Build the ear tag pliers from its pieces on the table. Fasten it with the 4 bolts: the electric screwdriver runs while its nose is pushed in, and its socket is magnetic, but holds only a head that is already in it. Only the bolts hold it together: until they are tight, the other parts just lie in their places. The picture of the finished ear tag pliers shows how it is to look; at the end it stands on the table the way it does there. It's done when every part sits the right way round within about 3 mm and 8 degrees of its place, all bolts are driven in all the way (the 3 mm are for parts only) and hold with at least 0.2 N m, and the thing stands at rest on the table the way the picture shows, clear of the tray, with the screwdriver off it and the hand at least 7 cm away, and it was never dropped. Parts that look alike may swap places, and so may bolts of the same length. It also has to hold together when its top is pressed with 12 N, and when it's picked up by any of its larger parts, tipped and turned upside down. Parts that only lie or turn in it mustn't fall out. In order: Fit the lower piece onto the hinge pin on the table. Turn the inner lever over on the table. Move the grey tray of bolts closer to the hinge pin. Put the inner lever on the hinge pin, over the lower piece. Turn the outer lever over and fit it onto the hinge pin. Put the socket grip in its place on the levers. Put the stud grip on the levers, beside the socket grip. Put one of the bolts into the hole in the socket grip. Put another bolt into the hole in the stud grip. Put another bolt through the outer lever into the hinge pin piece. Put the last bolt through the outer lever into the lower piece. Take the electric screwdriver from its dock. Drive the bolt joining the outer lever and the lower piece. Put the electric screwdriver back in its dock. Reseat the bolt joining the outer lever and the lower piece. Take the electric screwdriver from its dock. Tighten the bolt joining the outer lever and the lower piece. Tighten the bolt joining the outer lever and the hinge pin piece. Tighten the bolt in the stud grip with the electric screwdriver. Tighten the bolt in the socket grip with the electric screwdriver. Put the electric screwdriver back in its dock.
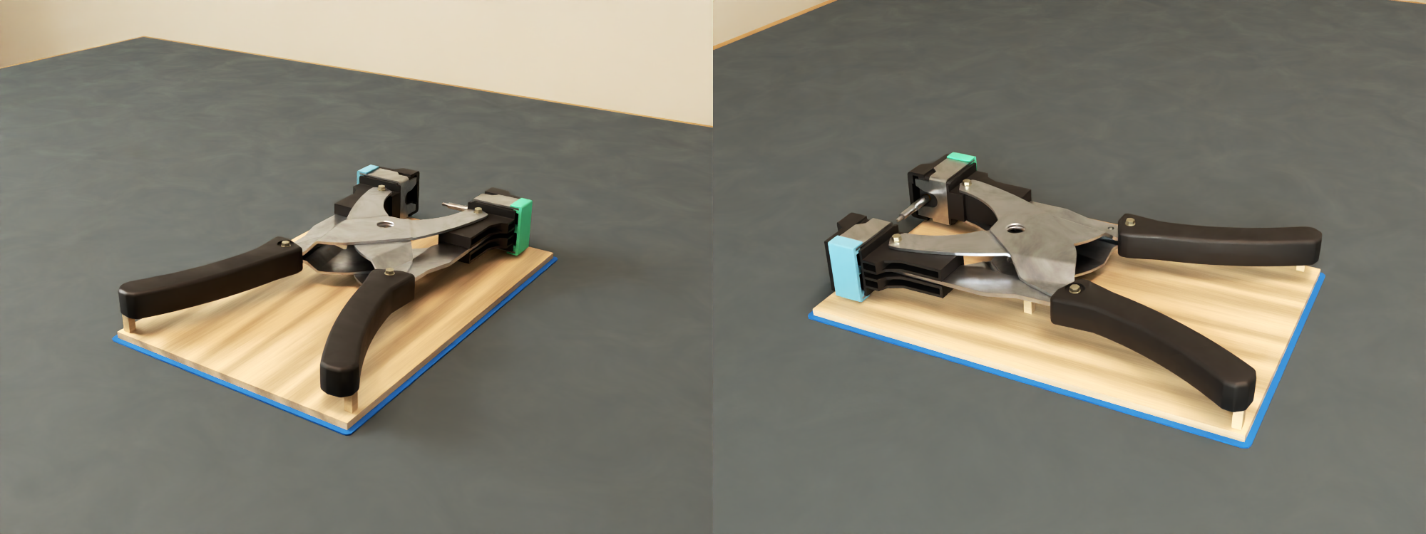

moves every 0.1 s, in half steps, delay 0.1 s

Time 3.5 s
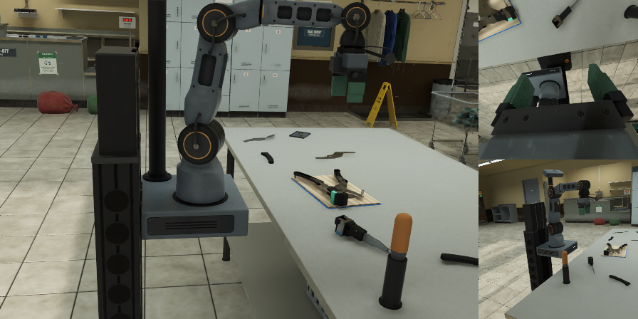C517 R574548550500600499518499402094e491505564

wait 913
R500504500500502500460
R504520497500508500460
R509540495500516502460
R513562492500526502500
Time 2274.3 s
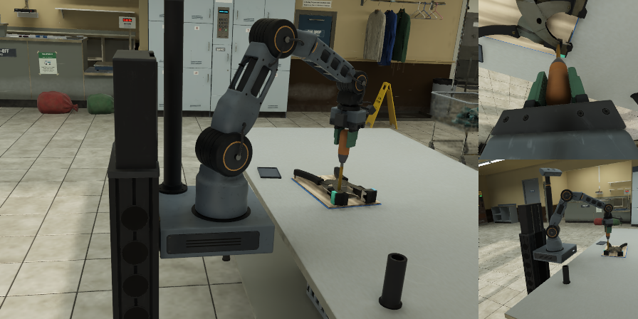C517 R590593607500600500569500428034e526512561

hold
hold
hold
hold
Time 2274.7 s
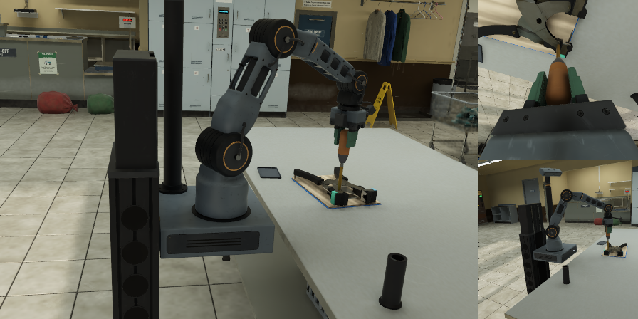C517 R590593607500600500569500428034e526512561

hold
hold
hold
hold
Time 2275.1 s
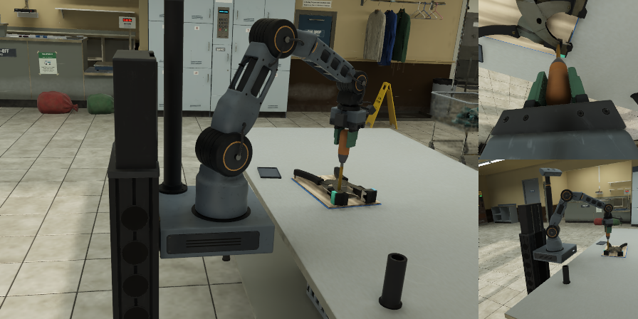C517 R590593607500600500569500428034e526512561

hold
hold
hold
hold
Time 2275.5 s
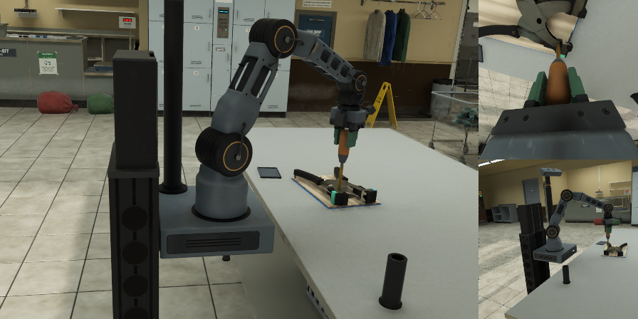C517 R590593607500600500569500428034e526512561

hold
hold
hold
hold
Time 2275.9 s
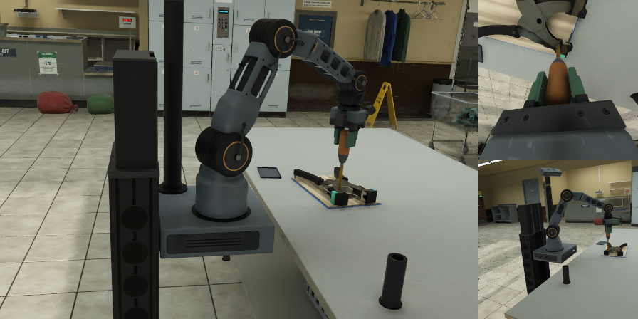C517 R590593607500600500569500428034e526512561

hold
hold
hold
hold
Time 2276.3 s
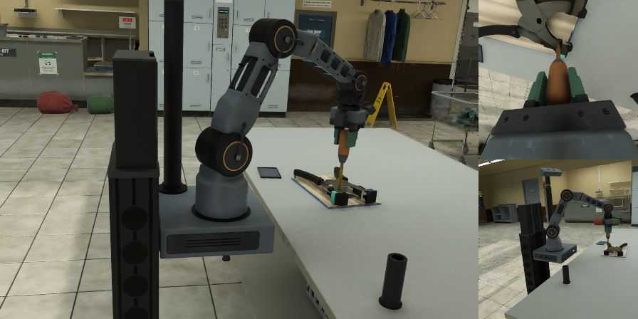C517 R590593607500600500569500428034e526512561

hold
hold
hold
hold
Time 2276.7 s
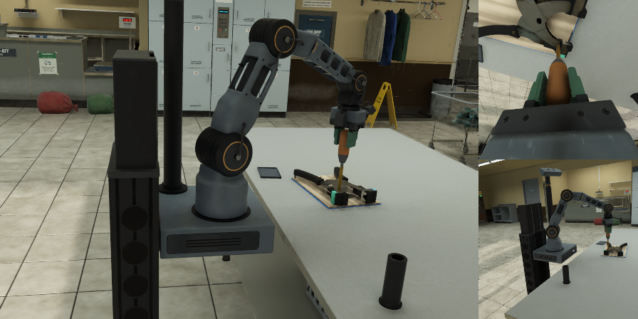C517 R590593607500600500569500428034e526512561

hold
hold
hold
hold
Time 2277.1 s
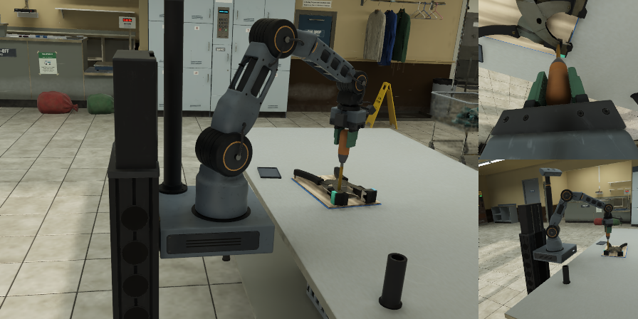C517 R590593607500600500569500428034e526512561

hold
hold
hold
hold
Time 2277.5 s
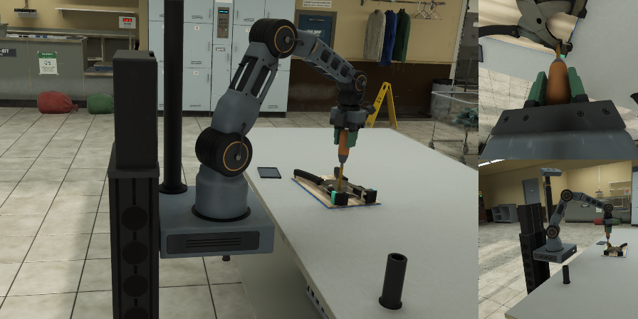C517 R590593607500600500569500428034e526512561

hold
hold
hold
hold
